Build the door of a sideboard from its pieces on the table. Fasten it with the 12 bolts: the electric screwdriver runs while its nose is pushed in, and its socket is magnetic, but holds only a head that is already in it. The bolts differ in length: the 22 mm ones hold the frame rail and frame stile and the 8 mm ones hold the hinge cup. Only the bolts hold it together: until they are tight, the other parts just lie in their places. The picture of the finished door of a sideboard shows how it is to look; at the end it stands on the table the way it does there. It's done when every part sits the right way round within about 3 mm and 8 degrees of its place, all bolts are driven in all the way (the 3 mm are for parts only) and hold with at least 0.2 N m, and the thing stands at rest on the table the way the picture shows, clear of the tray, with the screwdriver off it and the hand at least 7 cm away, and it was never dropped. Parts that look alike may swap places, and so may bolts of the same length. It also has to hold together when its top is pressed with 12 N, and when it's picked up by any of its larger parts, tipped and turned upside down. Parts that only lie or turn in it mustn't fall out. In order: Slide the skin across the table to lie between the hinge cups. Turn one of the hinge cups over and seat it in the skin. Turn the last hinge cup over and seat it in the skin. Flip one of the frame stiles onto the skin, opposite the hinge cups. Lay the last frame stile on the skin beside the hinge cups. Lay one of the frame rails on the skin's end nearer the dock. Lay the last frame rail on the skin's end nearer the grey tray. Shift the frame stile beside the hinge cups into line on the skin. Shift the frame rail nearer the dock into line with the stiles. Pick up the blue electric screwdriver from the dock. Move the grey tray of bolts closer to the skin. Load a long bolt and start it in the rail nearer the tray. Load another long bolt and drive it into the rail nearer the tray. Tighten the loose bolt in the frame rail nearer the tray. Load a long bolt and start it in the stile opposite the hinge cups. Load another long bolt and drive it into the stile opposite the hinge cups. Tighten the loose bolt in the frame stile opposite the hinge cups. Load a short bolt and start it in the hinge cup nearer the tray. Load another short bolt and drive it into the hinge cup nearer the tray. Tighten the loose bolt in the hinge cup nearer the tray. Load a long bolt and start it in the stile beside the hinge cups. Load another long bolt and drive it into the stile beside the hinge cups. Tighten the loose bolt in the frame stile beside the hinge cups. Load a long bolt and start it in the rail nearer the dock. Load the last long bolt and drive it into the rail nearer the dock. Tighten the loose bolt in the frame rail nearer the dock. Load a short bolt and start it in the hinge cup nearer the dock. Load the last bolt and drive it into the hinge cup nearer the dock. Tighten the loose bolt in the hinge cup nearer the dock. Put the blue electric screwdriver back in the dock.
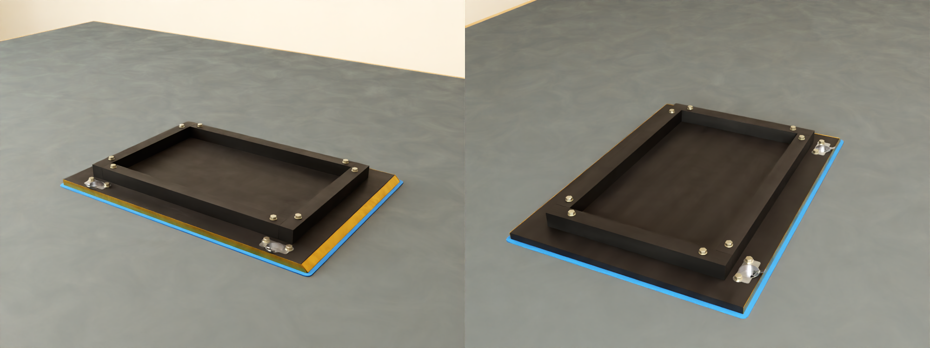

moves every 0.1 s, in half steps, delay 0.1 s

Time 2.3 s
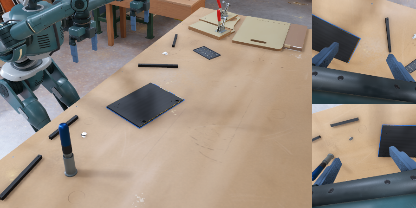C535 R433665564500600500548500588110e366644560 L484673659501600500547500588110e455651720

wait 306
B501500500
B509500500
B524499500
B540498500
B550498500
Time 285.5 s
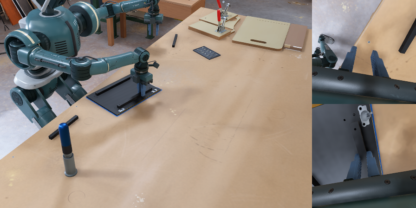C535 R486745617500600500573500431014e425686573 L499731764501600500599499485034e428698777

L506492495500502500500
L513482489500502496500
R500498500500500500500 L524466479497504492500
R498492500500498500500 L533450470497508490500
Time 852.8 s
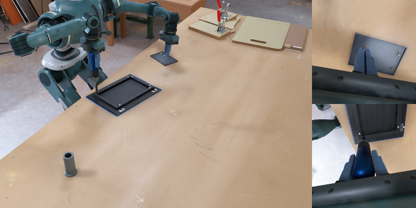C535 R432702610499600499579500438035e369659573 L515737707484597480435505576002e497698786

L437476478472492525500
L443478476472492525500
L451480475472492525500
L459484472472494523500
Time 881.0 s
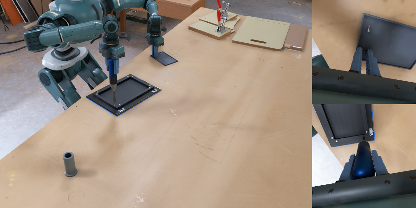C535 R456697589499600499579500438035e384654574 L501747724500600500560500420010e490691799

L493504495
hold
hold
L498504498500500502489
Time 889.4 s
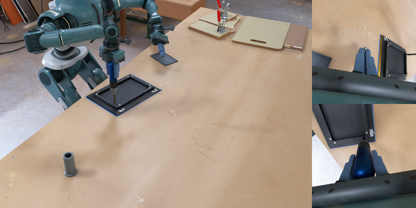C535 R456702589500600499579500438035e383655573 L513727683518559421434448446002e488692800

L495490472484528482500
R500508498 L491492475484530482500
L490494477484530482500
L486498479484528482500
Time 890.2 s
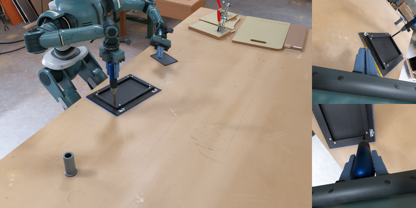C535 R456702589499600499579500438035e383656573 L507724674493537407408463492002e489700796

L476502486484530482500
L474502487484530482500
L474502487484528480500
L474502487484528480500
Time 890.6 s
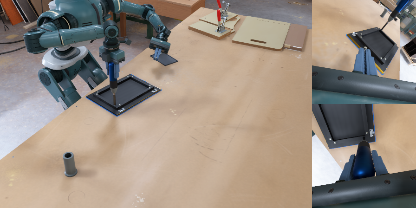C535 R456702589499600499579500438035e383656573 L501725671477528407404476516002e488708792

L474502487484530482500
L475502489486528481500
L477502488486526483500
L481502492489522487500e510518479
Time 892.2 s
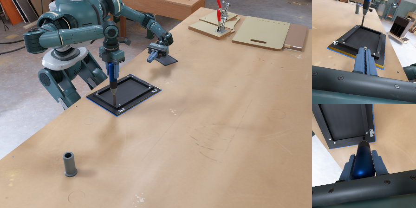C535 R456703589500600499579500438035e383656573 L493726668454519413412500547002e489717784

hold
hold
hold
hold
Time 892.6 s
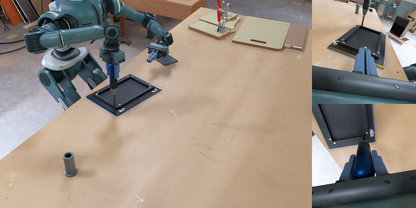C535 R456703589499600499579500438035e383656573 L493726668454519413412500547002e489717784

hold
hold
hold
hold
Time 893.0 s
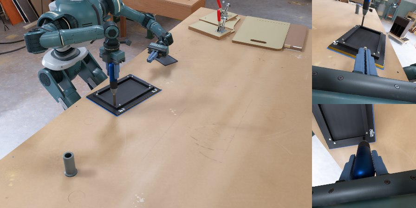C535 R456703589499600499579500438035e383656573 L493726668454519413412500547002e489717784

R500508500
hold
hold
hold
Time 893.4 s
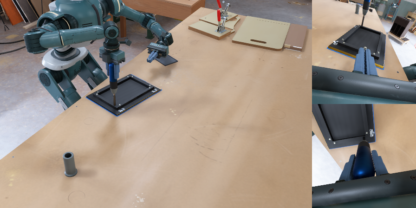C535 R456703589499600499579500438035e383656573 L493726668454519413412500547002e489717784

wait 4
R500508500
hold
hold
hold
R500508498
hold
hold
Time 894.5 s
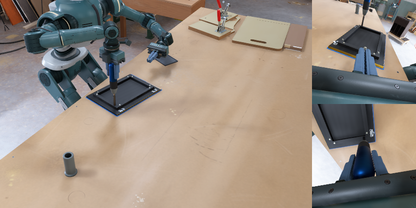C535 R456703589499600499579500438035e383656573 L493726668454519413412500547002e489717784

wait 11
R500504500
R500496500
R500488500
R494478505
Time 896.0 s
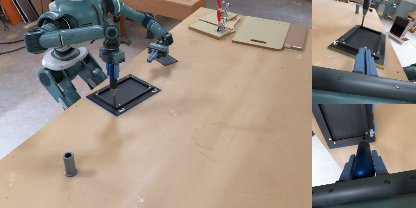C535 R456702589499600499579500438035e383656573 L493726668454519413412500547002e489717784

R487466511
R472462525
R456470539
R441480552
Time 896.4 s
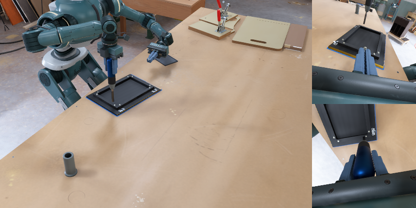C535 R452697592500600499579500438035e379654573 L494726668454519413412500547002e489717784

R428492562e454502501
R430504561
R437510555
R454514541
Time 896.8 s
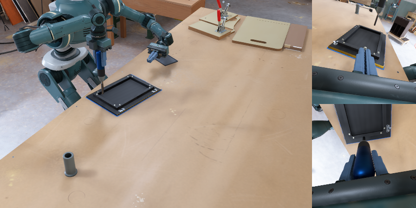C535 R437696605500600499579499438035e370656573 L493726668454519413412500547002e489717784

R470518525
R485518514
R497514506
R500510502
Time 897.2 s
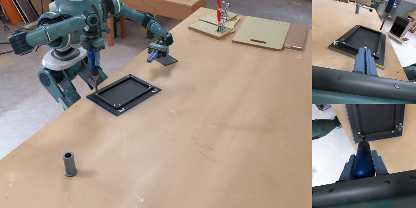C535 R432700610500600499579500438035e368658573 L493726668454519413412500547002e489717784

R500506500
R500506500
R500510500
R500510500
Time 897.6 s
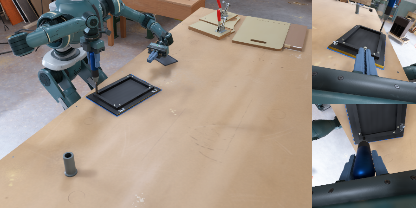C535 R432702610500600499579500438035e368659573 L493726668454519413412500547002e489717784

hold
R500502500
R500496500
R500496500
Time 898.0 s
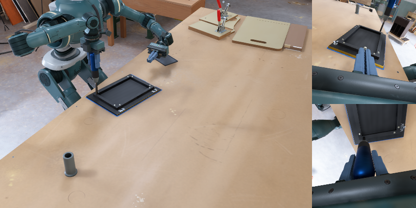C535 R432702610500600499579500438035e368659573 L493726668454519413412500547002e489717784

hold
hold
hold
hold
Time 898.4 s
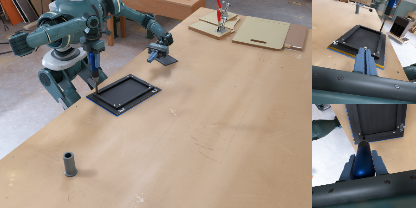C535 R432702610500600499579500438035e368659573 L493726668454519413412500547002e489717784

hold
hold
R500502500
R500506500
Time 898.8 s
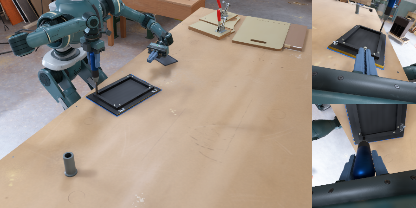C535 R432702610500600499579500438035e368659573 L493726668454519413412500547002e489717784

R500510500
R500512500
R500510500
hold
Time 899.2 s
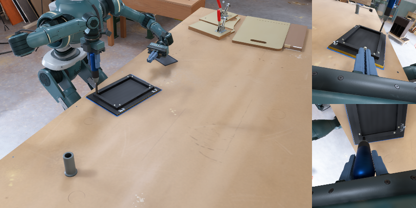C535 R432703610499600499579500438035e368659573 L493726668454519413412500547002e489717784

hold
hold
hold
R500508500
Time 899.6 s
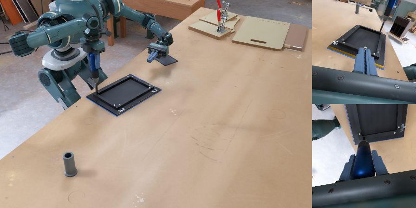C535 R432703610499600499579500438035e368659573 L493726668454519413412500547002e489717784

hold
hold
hold
hold
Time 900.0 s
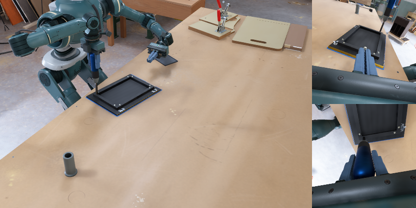C535 R432703610499600499579500438035e368659573 L493726668454519413412500547002e489717784

hold
hold
R500508500
hold
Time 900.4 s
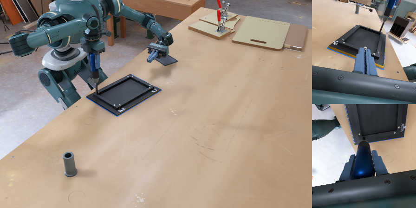C535 R432703610499600499579500438035e368659573 L493726668454519413412500547002e489717784

hold
hold
hold
hold
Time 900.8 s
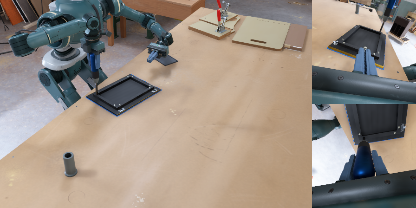C535 R432703610499600499579500438035e368659573 L493726668454519413412500547002e489717784

hold
hold
hold
R500508498
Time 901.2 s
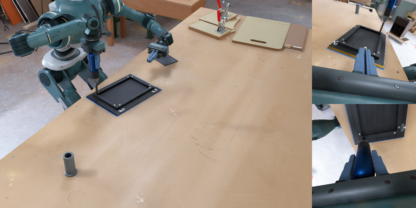C535 R432703610499600499579500438035e368659573 L493726668454519413412500547002e489717784

hold
hold
R500506500
hold
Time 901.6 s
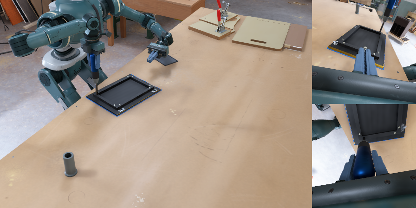C535 R432703610499600499579500438035e368659573 L493726668454519413412500547002e489717784

hold
hold
hold
hold
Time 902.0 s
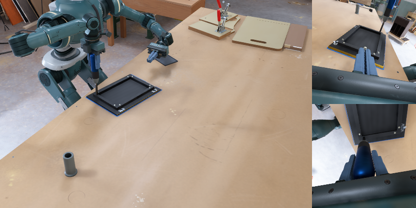C535 R432703610499600499579500438035e368659573 L493726668454519413412500547002e489717784

hold
hold
R500508500
hold
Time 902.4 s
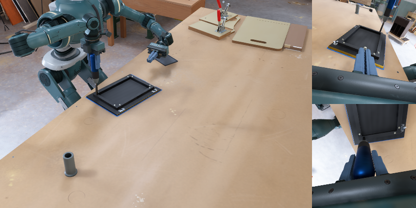C535 R432703610499600499579500438035e368659573 L493726668454519413412500547002e489717784

hold
hold
hold
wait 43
R500504500
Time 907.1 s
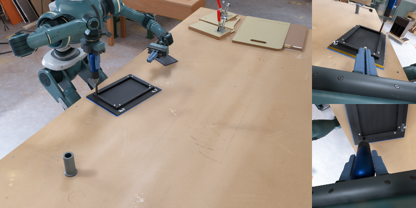C535 R432703610499600499579500438035e368659573 L493726668454519413412500547002e489717784

R500502500
R500496500
R500486500
R505476506e506482503
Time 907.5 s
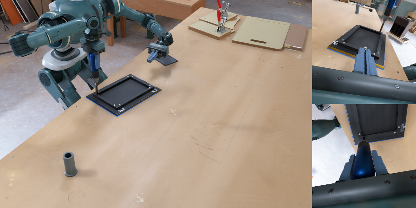C535 R432702610499600499579500438035e368659573 L493726668454519413412500547002e489717784

R513462511
R527454523
R538456536
R551458549
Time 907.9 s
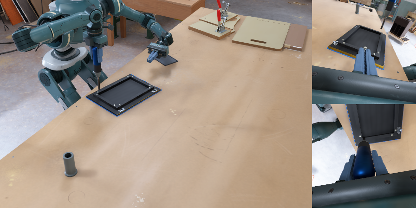C535 R437694615499600499579500438035e376652574 L493726668454519413412500547002e489717784

R562462558e579444526
R569466565
R571468567
R569472567
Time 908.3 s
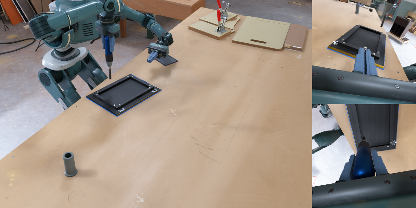C535 R451686628499600499579500438035e395641581 L493726668454519413412500547002e489717784

R569474567e580462550
R571474567
R571476567
R571480565
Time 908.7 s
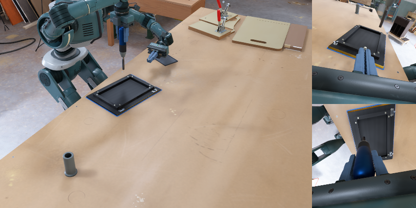C535 R467681643499600499579500438035e412634593 L493726668454519413412500547002e489716784

R571484563e567484566
R573486565
R573486567
R566488560
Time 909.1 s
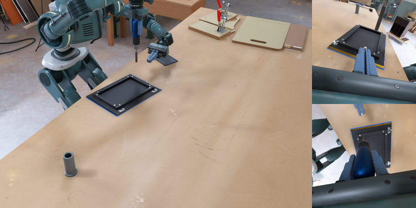C535 R482679657499600499579500438035e427632608 L493726668454519413412500547002e489717784

R558490552
R542492538
R527492523
R513494509
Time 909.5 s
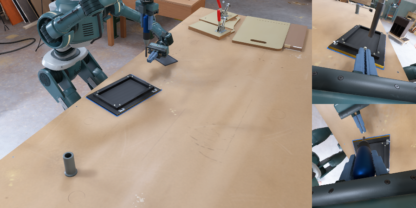C535 R492677666499600499579500438035e435633619 L493726668454519413412500547002e489717784

R504496502
hold
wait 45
R500498502
R502502502
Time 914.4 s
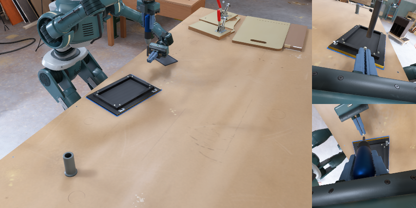C535 R493677666499600499579500438035e435633620 L493726668454519413412500547002e489717784

R502506504
R505510506
R505512508
R505514508
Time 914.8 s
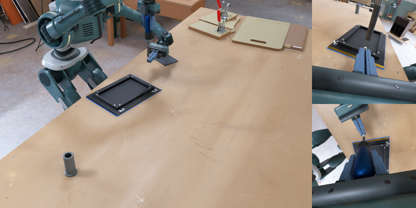C535 R493679667499600499579500438035e436634620 L493726668454519413412500547002e489717784

R503512506
R500508502
R500506500e498496500
hold
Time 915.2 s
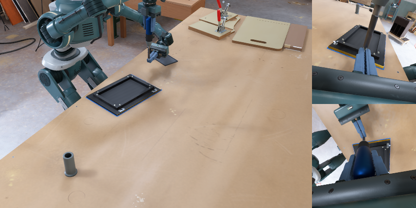C535 R494682668499600499579500438035e437634621 L493726668454519413412500547002e489717784

R500500500
hold
hold
hold
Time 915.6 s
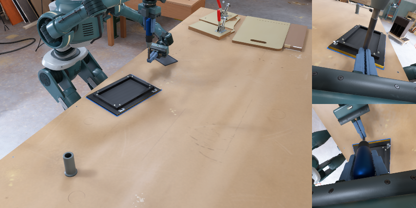C535 R494683668499600499579500438035e437634621 L493726668454519413412500547002e489717784

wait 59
R500498500
R500502500
R498506500
R498508500 L500498500
R500508500
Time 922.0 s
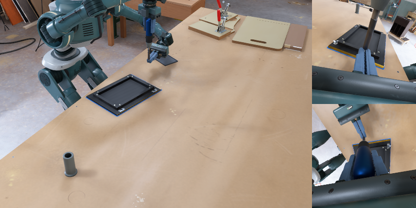C535 R494683668500600499579500438035e437634620 L493726668454520413412500547002e489716784

hold
hold
R498500500
R498498500
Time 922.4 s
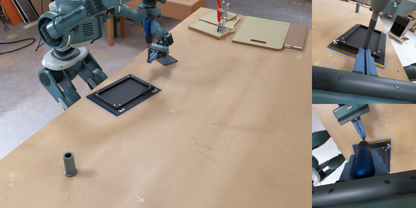C535 R494684668499600499579500438035e437634620 L493726668454520414412500547002e489716784

R500496500
R500498500
hold
hold
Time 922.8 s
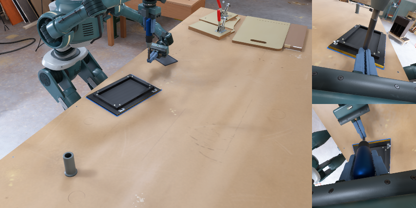C535 R494683668499600499579500438035e437634620 L493726668454520413412500547002e489716784

hold
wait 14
L500498500500500500514
L500498500500500500507
hold
